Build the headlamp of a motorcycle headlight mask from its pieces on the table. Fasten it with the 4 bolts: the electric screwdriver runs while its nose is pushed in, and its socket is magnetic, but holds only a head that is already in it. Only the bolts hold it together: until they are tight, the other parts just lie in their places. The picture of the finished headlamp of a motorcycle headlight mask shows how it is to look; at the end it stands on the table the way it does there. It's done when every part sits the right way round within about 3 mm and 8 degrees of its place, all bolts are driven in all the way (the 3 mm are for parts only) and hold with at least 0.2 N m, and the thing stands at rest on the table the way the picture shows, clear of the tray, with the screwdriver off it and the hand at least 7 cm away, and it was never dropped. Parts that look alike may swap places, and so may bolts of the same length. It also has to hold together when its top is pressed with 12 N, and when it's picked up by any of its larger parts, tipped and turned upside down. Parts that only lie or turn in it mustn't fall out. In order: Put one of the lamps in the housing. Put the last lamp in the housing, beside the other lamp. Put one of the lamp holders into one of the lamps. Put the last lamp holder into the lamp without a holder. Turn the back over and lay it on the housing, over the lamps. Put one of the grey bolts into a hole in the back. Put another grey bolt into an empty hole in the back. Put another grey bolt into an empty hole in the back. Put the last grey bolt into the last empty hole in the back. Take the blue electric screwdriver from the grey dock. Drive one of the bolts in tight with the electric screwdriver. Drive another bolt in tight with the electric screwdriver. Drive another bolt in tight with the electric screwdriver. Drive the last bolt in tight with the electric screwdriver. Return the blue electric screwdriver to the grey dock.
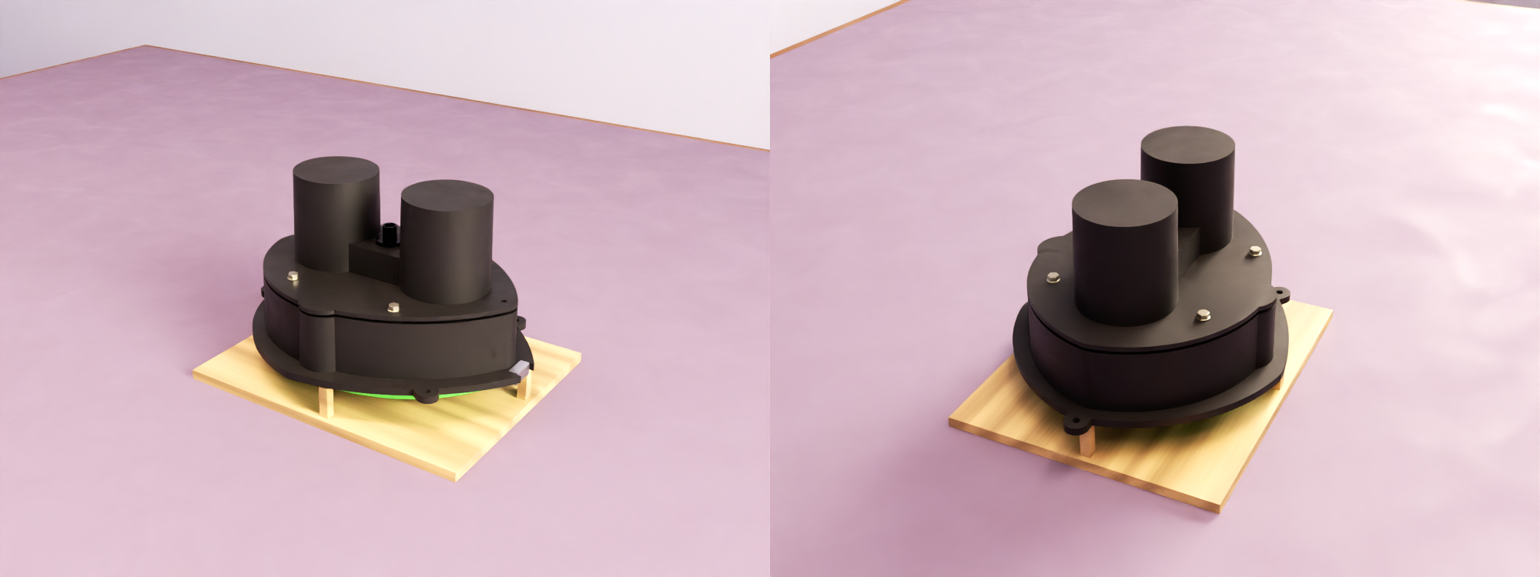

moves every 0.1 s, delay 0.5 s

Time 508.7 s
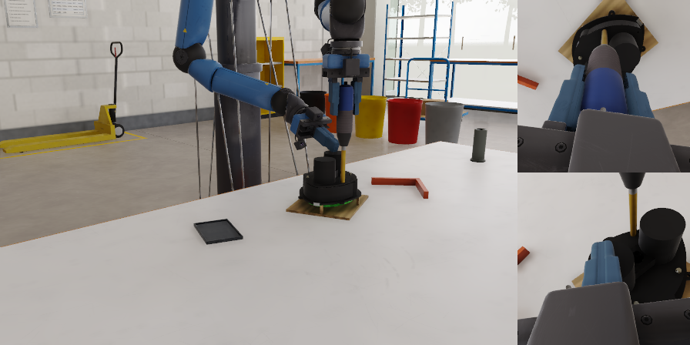C515 R550567551552539424417501444000e452512623 L552544531500600501401500484039e554479610

hold
hold
hold
hold
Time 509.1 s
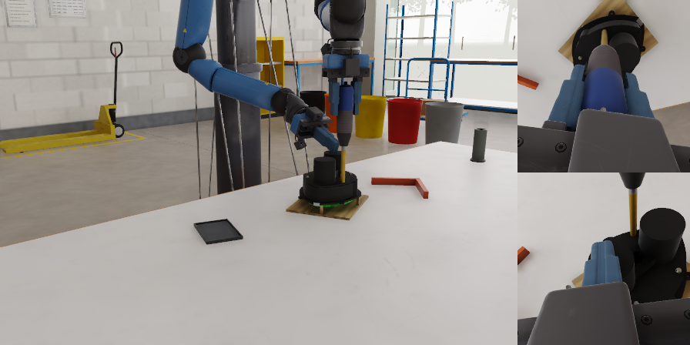C515 R550567551552539424417501444000e452512623 L552544531500600501401500484039e554479610

hold
hold
hold
hold
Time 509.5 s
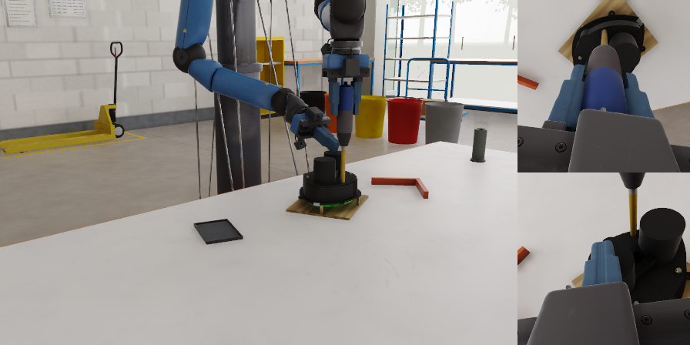C515 R550567551552539424417501444000e452512623 L552544531500600501401500484039e554479610

hold
hold
hold
hold
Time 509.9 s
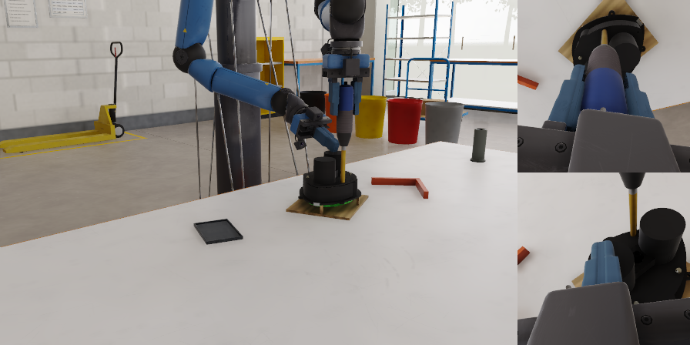C515 R550567551552539424417501444000e452512623 L552544531500600501401500484039e554479610

hold
L501502500
L501497500
L501487501
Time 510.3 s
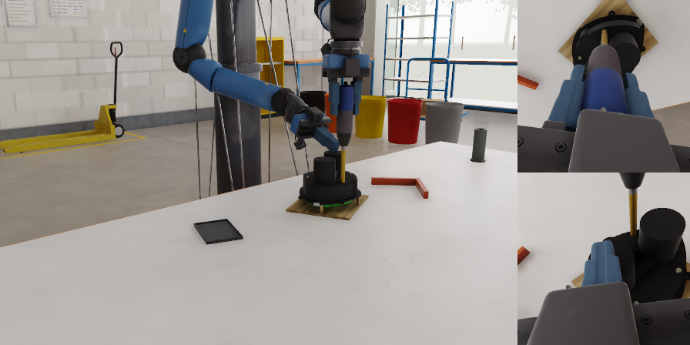C515 R550567551552539424417501444000e452512623 L552544531500600501401500484039e554479610

L500473502
L503462508
L507461518
L510468526497500500500
